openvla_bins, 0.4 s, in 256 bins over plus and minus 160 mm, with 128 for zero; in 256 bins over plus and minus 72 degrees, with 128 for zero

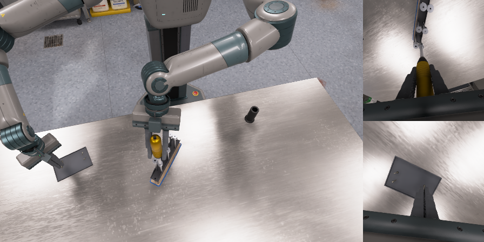R -500 177 900, 1 51 86, -68 63 -36, 2. L -76 105 693, -6 81 58, 100 9 -3, 33. Camera 922, 3 -50 -87

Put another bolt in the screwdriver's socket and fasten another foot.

182 104 99 126 146 97 0 124 115 114 128 128 128 1
